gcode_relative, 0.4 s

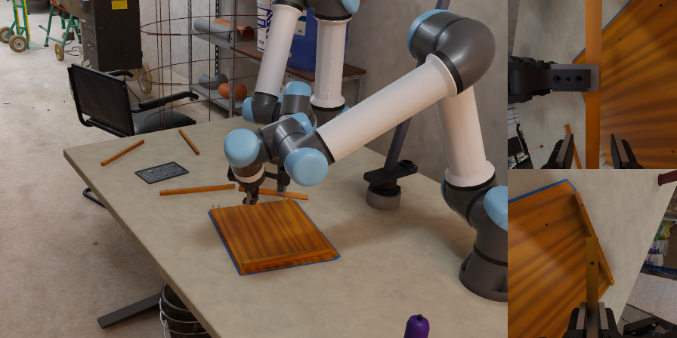R 372 -21 901, 50 50 -71, 51 50 70, 9. L 439 -45 901, -50 -50 -70, 50 50 -71, 36. Camera 1157 989 1547, -51 -75 -43, -83 55 4

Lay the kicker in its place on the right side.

T1 G91 G1 X-0.1 Y-1.1 Z0.3 A-0.1 B0.3 C0.2 S0.0
T2 G91 G1 X17.4 Y22.4 Z23.4 A0.7 B-0.6 C-0.7 S41.3
